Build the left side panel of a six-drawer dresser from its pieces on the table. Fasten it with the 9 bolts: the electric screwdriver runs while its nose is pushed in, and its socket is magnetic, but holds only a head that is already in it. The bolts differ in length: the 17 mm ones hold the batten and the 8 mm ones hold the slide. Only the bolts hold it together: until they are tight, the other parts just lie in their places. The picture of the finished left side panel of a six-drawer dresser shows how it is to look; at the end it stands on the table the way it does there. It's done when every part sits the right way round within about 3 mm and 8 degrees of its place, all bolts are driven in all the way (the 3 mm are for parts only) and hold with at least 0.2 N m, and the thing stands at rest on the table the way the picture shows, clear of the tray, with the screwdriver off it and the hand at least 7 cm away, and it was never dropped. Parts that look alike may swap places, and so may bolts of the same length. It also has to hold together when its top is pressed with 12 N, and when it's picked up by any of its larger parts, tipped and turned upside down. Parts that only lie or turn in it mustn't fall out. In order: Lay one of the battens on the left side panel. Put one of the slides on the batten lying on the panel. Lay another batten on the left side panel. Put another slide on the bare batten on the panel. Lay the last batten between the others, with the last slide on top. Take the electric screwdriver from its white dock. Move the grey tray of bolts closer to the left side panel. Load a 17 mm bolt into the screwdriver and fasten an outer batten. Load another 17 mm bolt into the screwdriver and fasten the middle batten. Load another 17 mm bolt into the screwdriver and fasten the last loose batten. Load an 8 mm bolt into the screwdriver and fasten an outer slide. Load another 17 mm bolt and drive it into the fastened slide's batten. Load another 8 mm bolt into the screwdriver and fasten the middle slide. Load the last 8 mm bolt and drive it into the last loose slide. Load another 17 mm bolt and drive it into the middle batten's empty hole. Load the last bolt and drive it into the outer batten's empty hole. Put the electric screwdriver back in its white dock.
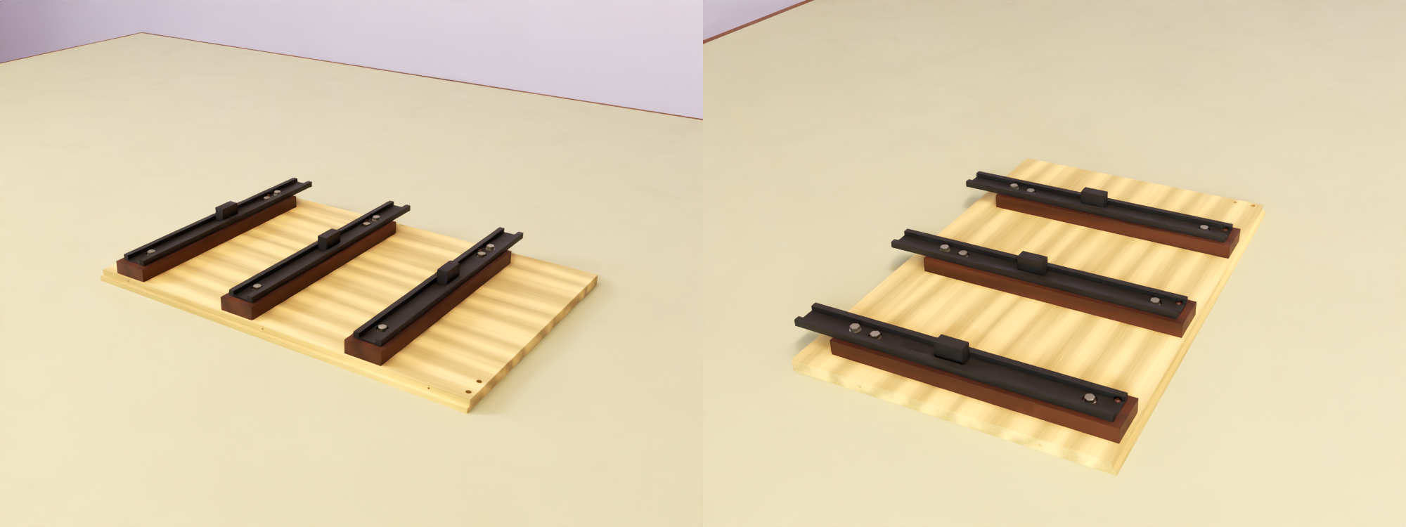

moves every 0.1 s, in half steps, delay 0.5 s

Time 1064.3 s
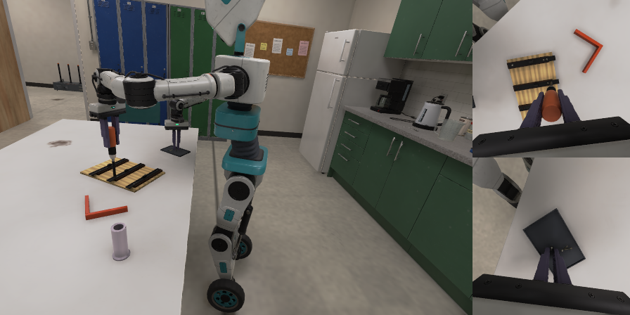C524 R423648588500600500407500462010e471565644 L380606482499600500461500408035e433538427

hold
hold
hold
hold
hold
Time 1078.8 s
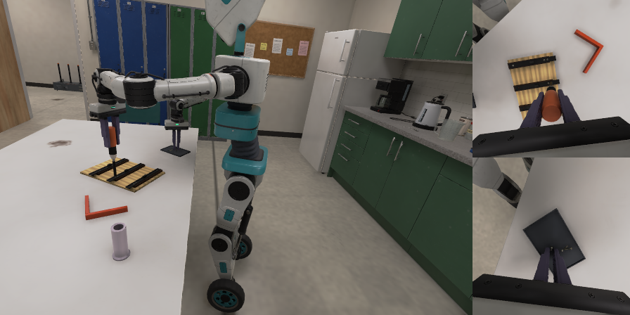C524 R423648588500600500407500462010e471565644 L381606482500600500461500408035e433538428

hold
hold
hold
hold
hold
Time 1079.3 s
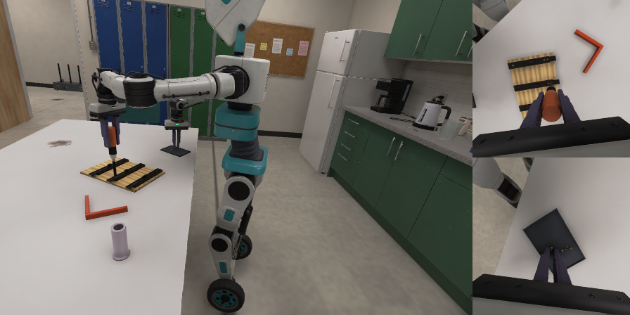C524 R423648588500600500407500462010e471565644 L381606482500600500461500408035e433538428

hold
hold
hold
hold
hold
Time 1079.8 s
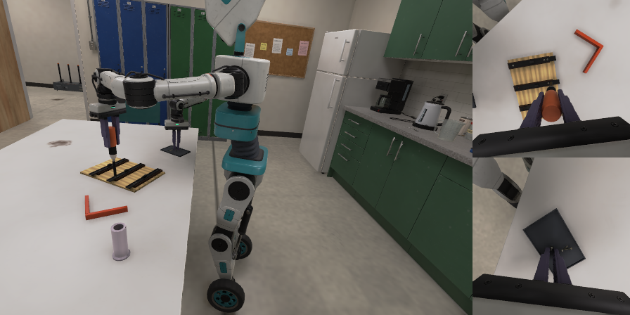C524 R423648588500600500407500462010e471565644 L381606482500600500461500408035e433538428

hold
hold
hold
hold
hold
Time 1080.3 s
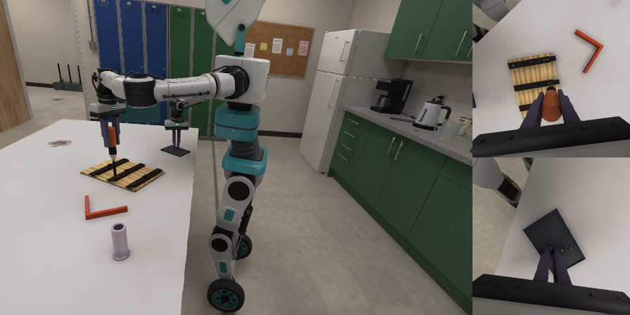C524 R423648588500600500407500462010e471565644 L381606482500600500461500408035e433538428

hold
hold
hold
hold
hold
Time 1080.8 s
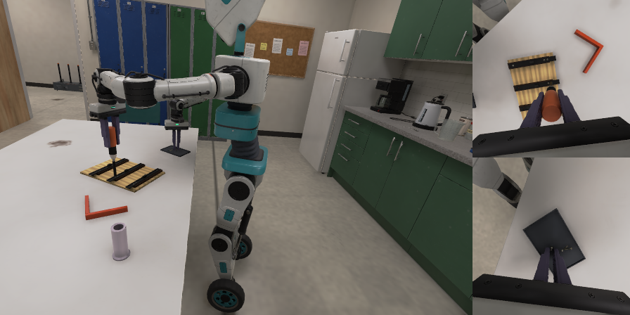C524 R423648588500600500407500462010e471565644 L381606482500600500461500408035e433538428

hold
hold
hold
hold
hold
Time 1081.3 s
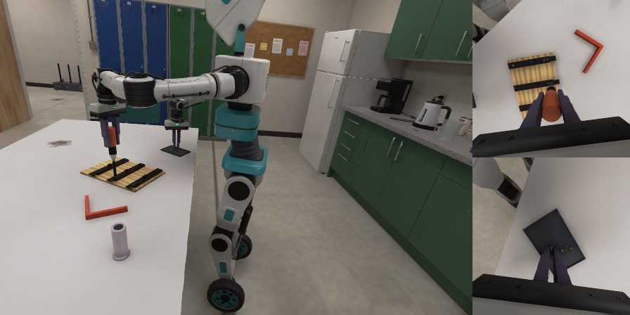C524 R423648588500600500407500462010e471565644 L381606482500600500461500408035e433538428

hold
hold
hold
hold
hold
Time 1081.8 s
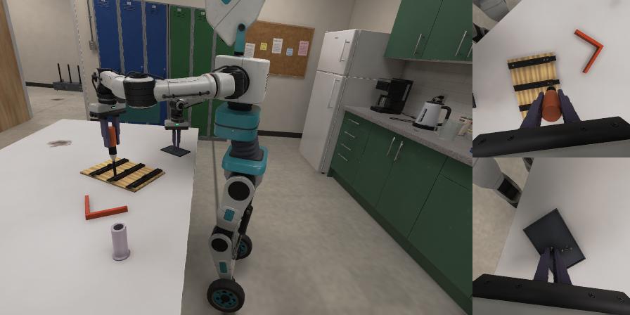C524 R423648588500600500407500462010e471565644 L381606482500600500461500408035e433538428

hold
hold
hold
hold
hold
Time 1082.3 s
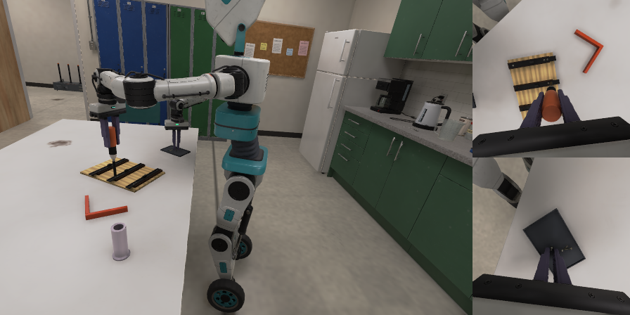C524 R423648588500600500407500462010e471565644 L381606482500600500461500408035e433538428

hold
hold
hold
hold
hold
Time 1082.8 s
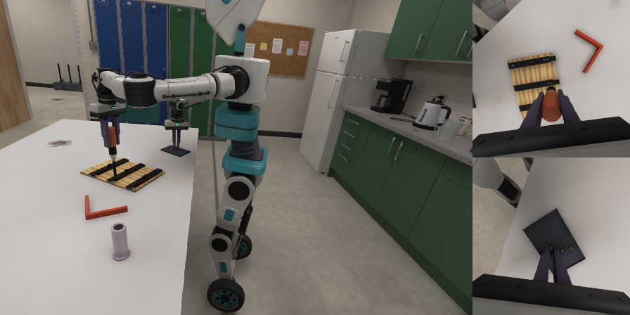C524 R423648588500600500407500462010e471565644 L381606482500600500461500408035e433538428

hold
hold
hold
hold
hold
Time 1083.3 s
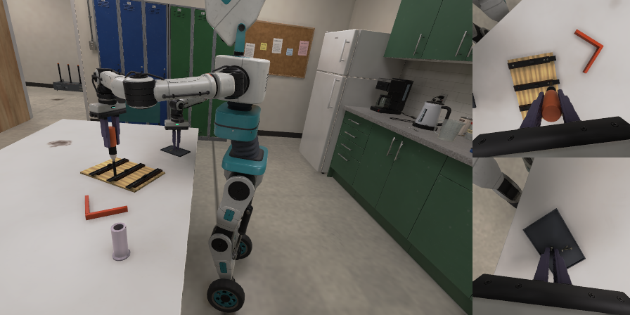C524 R423648588500600500407500462010e471565644 L381606482500600500461500408035e433538428

hold
hold
hold
hold
hold
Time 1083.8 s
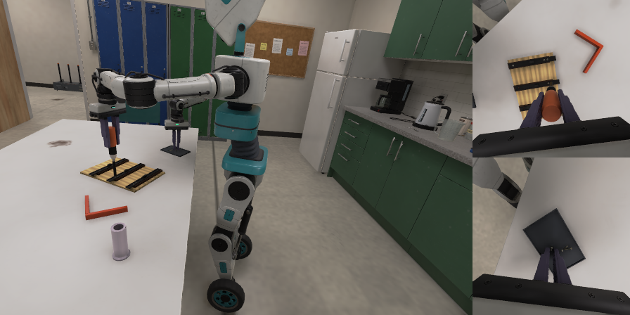C524 R423648588500600500407500462010e471565644 L381606482500600500461500408035e433538428

hold
hold
hold
hold
hold
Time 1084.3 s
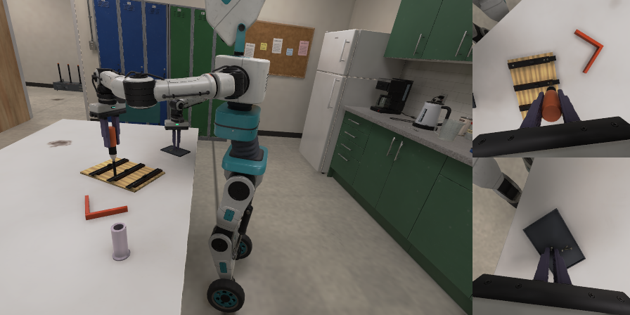C524 R423648588500600500407500462010e471565644 L381606482500600500461500408035e433538428

hold
hold
hold
hold
hold
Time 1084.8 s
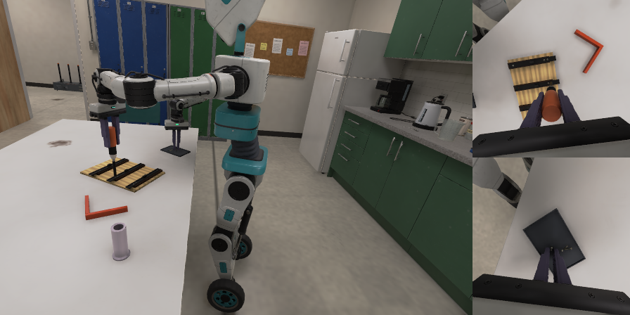C524 R423648588500600500407500462010e471565644 L381606482500600500461500408035e433538428

hold
hold
hold
hold
hold
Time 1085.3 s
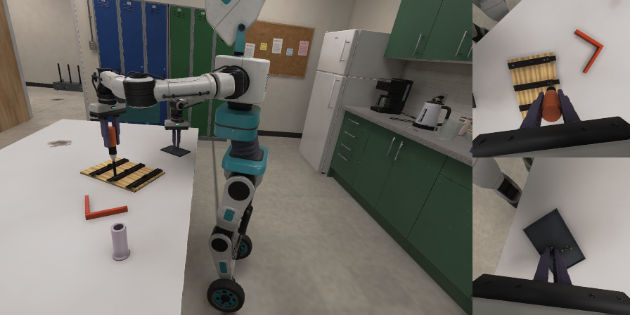C524 R423648588500600500407500462010e471565644 L381606482500600500461500408035e433538428

hold
hold
hold
hold
hold
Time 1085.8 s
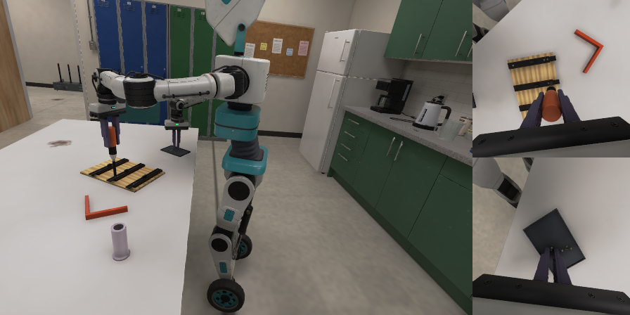C524 R423648588500600500407500462010e471565644 L381606482500600500461500408035e433538428

hold
hold
hold
hold
hold
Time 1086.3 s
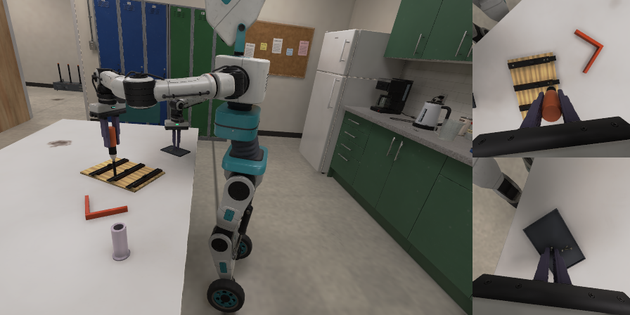C524 R423648588500600500407500462010e471565644 L381606482500600500461500408035e433538428

hold
hold
hold
hold
hold
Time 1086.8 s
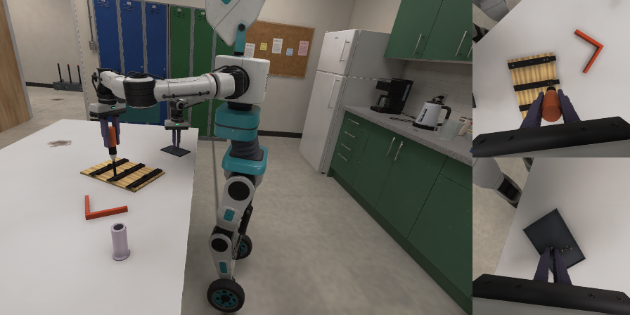C524 R423648588500600500407500462010e471565644 L381606482500600500461500408035e433538428

hold
hold
hold
hold
hold
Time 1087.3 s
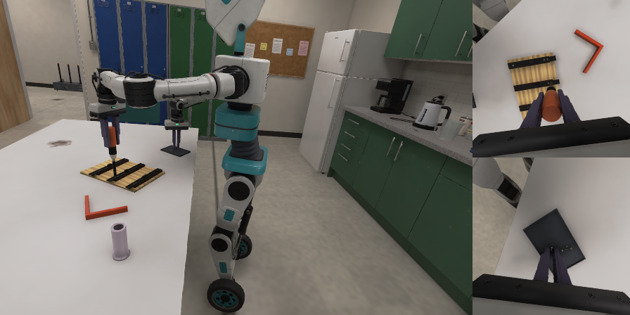C524 R423648588500600500407500462010e471565644 L381606482500600500461500408035e433538428

hold
hold
hold
hold
hold
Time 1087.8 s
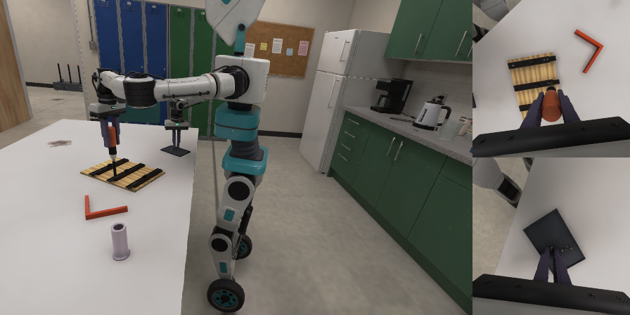C524 R423648588500600500407500462010e471565644 L381606482500600500461500408035e433538428

hold
hold
hold
hold
hold
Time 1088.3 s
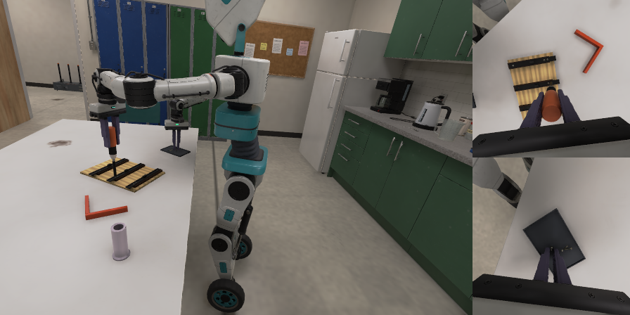C524 R423648588500600500407500462010e471565644 L381606482500600500461500408035e433538428

hold
hold
hold
hold
hold
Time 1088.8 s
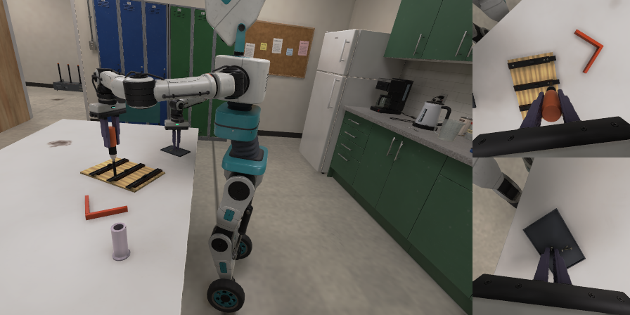C524 R423648588500600500407500462010e471565644 L381606482500600500461500408035e433538428

hold
hold
hold
hold
hold
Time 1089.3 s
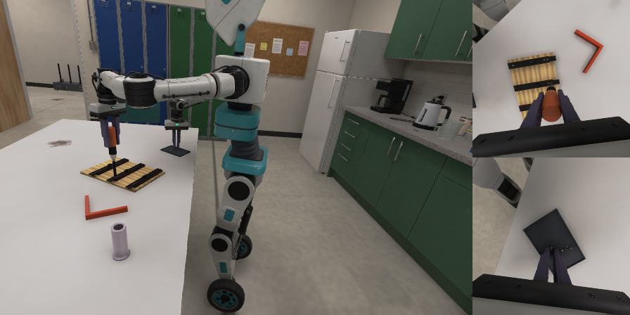C524 R423648588500600500407500462010e471565644 L381606482500600500461500408035e433538428

hold
hold
hold
hold
hold
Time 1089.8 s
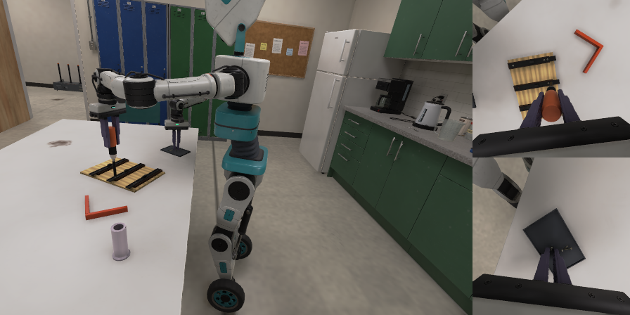C524 R423648588500600500407500462010e471565644 L381606482500600500461500408035e433538428

hold
hold
hold
hold
hold
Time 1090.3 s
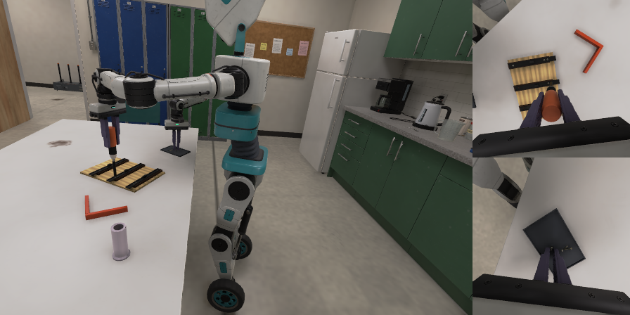C524 R423648588500600500407500462010e471565644 L381606482500600500461500408035e433538428

hold
hold
hold
hold
hold
